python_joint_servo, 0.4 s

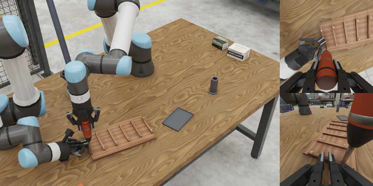R joints -22 12 148 117 35 41, 367 -187 42, -6 90 -43, 100 7 0, 10. L joints 49 29 77 106 91 19, 409 -181 187, 1 1 -100, 50 87 1, 38. Camera 1312 -627 1140, -60 49 -63, 65 76 -2
right.servo_j([-0.384, 0.204, 2.589, 2.050, 0.619, 0.721])
right.gripper.move(0.010)
left.servo_j([0.854, 0.505, 1.345, 1.848, 1.582, 0.330])
left.gripper.move(0.038)

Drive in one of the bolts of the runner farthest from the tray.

right.servo_j([-0.377, 0.213, 2.592, 2.078, 0.626, 0.741])
right.gripper.move(0.011)
left.servo_j([0.853, 0.508, 1.356, 1.861, 1.579, 0.328])
left.gripper.move(0.000)
